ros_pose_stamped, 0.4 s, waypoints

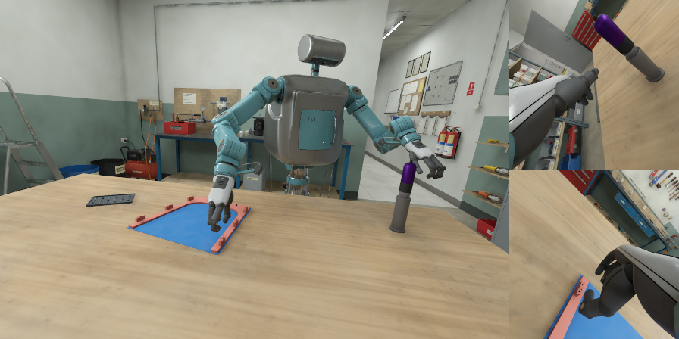R 553 -568 53, 2 -1 -100, 82 -57 2, 21, tips 17 22 107, 17 72 107, 7 43 74. L 571 158 152, 20 16 -97, -95 28 -15, 0, tips 64 -95 80, 23 -80 105, 4 -84 111. Base. Camera 1102 -691 353, -91 35 -24, 35 94 4
right_pose: {position: {x: 0.5528, y: -0.5684, z: 0.0532}, orientation: {x: 0.887, y: 0.461, z: 0.006, w: 0.011}}
right_gripper: {position: 0.0211}
right_thumb: {thumb_x: 0.0165, thumb_y: 0.0217, thumb_z: 0.1067}
right_index: {index_x: 0.0166, index_y: 0.0722, index_z: 0.1074}
right_middle: {middle_x: 0.0066, middle_y: 0.0434, middle_z: 0.0743}
left_pose: {position: {x: 0.5710, y: 0.1583, z: 0.1522}, orientation: {x: -0.601, y: 0.789, z: 0.003, w: 0.129}}
left_gripper: {position: 0.0000}
left_thumb: {thumb_x: 0.0640, thumb_y: -0.0955, thumb_z: 0.0799}
left_index: {index_x: 0.0233, index_y: -0.0805, index_z: 0.1047}
left_middle: {middle_x: 0.0044, middle_y: -0.0843, middle_z: 0.1107}
base: {forward: 0.0000, left: 0.0000, turn_left: 0.000}

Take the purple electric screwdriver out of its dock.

right_pose: {position: {x: 0.5529, y: -0.5683, z: 0.0527}, orientation: {x: 0.887, y: 0.461, z: 0.006, w: 0.010}}
right_gripper: {position: 0.0213}
right_thumb: {thumb_x: 0.0165, thumb_y: 0.0218, thumb_z: 0.1067}
right_index: {index_x: 0.0165, index_y: 0.0723, index_z: 0.1073}
right_middle: {middle_x: 0.0066, middle_y: 0.0434, middle_z: 0.0744}
left_pose: {position: {x: 0.5731, y: 0.1058, z: 0.1948}, orientation: {x: -0.463, y: 0.835, z: 0.026, w: 0.295}}
left_gripper: {position: 0.0005}
left_thumb: {thumb_x: 0.0641, thumb_y: -0.0954, thumb_z: 0.0804}
left_index: {index_x: 0.0228, index_y: -0.0806, index_z: 0.1047}
left_middle: {middle_x: 0.0043, middle_y: -0.0845, middle_z: 0.1107}
base: {forward: 0.0000, left: -0.0001, turn_left: 0.000}
